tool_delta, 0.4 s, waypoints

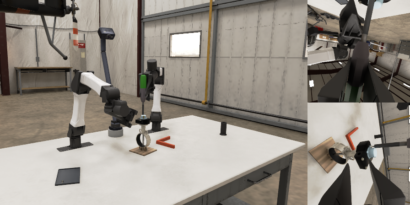R -116 314 1309, 63 46 62, 40 -88 26, 40. L -54 192 1371, -30 31 -90, 95 0 -32, 30. Camera 511, 0 17 99, 100 -2 0

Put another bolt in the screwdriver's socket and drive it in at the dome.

R500500500 L500502500499500500490
